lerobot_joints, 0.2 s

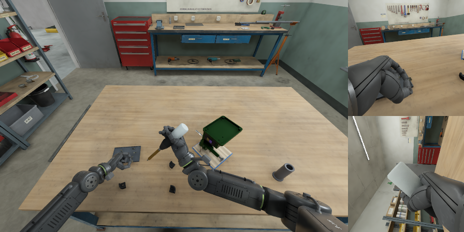R joints 31 33 -74 109 84 41 73, 454 34 298, 14 74 65, 98 -4 -18, 0, tips 15 44 98, 17 46 104, 4 37 100, -11 43 103, -24 65 92. L joints -11 41 -14 106 60 -24 17, 457 209 57, 20 -63 -75, -98 -7 -20, 0, tips 15 -34 90, 16 -46 91, 6 -37 54, -8 -36 48, -18 -35 44. Torso joints 762. Base. Camera 136 1 676, 72 0 -69, 0 -100 0
{"right_j1.pos": 30.5, "right_j2.pos": 32.6, "right_j3.pos": -73.8, "right_j4.pos": 109.1, "right_j5.pos": 84.2, "right_j6.pos": 41.2, "right_j7.pos": 73.4, "right_grip.pos": 0, "right_thumb_x.pos": 15.3, "right_thumb_y.pos": 43.8, "right_thumb_z.pos": 97.6, "right_index_x.pos": 17.4, "right_index_y.pos": 46.5, "right_index_z.pos": 104.4, "right_middle_x.pos": 4.2, "right_middle_y.pos": 37.4, "right_middle_z.pos": 100.1, "right_ring_x.pos": -10.9, "right_ring_y.pos": 43.3, "right_ring_z.pos": 103.5, "right_little_x.pos": -23.8, "right_little_y.pos": 65.2, "right_little_z.pos": 92.2, "left_j1.pos": -11.0, "left_j2.pos": 40.8, "left_j3.pos": -13.6, "left_j4.pos": 105.5, "left_j5.pos": 60.2, "left_j6.pos": -23.8, "left_j7.pos": 17.4, "left_grip.pos": 0, "left_thumb_x.pos": 15.1, "left_thumb_y.pos": -34.3, "left_thumb_z.pos": 89.5, "left_index_x.pos": 15.7, "left_index_y.pos": -45.6, "left_index_z.pos": 91.0, "left_middle_x.pos": 5.6, "left_middle_y.pos": -37.4, "left_middle_z.pos": 53.5, "left_ring_x.pos": -8.5, "left_ring_y.pos": -35.9, "left_ring_z.pos": 48.1, "left_little_x.pos": -18.4, "left_little_y.pos": -34.6, "left_little_z.pos": 43.5, "t1.pos": 761.6, "forward.pos": 0.0, "left.pos": 0.0, "turn_left.pos": 0.0}

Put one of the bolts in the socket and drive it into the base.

{"right_j1.pos": 30.5, "right_j2.pos": 32.7, "right_j3.pos": -73.7, "right_j4.pos": 109.4, "right_j5.pos": 84.7, "right_j6.pos": 40.9, "right_j7.pos": 72.9, "right_grip.pos": 0, "right_thumb_x.pos": 23.4, "right_thumb_y.pos": 71.2, "right_thumb_z.pos": 75.0, "right_index_x.pos": 16.4, "right_index_y.pos": 19.2, "right_index_z.pos": 88.2, "right_middle_x.pos": 4.2, "right_middle_y.pos": 37.0, "right_middle_z.pos": 99.4, "right_ring_x.pos": -10.4, "right_ring_y.pos": 42.8, "right_ring_z.pos": 103.5, "right_little_x.pos": -23.4, "right_little_y.pos": 64.9, "right_little_z.pos": 92.2, "left_j1.pos": -9.8, "left_j2.pos": 44.0, "left_j3.pos": -15.0, "left_j4.pos": 106.2, "left_j5.pos": 69.3, "left_j6.pos": -28.6, "left_j7.pos": 19.5, "left_grip.pos": 0, "left_thumb_x.pos": 15.8, "left_thumb_y.pos": -37.3, "left_thumb_z.pos": 88.0, "left_index_x.pos": 16.1, "left_index_y.pos": -42.6, "left_index_z.pos": 89.2, "left_middle_x.pos": 5.6, "left_middle_y.pos": -37.3, "left_middle_z.pos": 53.0, "left_ring_x.pos": -8.5, "left_ring_y.pos": -36.0, "left_ring_z.pos": 48.1, "left_little_x.pos": -18.2, "left_little_y.pos": -34.6, "left_little_z.pos": 43.6, "t1.pos": 761.7, "forward.pos": 0.0, "left.pos": 0.0, "turn_left.pos": 0.0}
